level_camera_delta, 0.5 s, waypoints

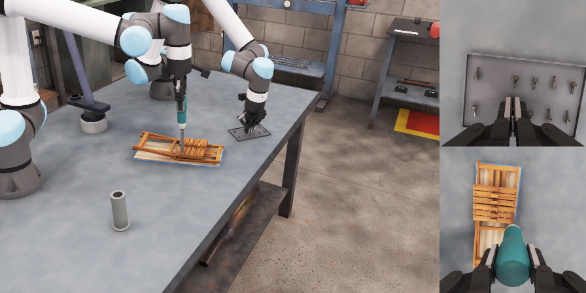R -108 539 1199, 3 100 0, -2 0 -100, 34. L 139 742 1412, -10 98 18, 86 0 52, 2. Camera 772, 2 51 86, 100 -3 0

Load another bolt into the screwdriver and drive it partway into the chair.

R500505500500500500466 L499483500500500500498
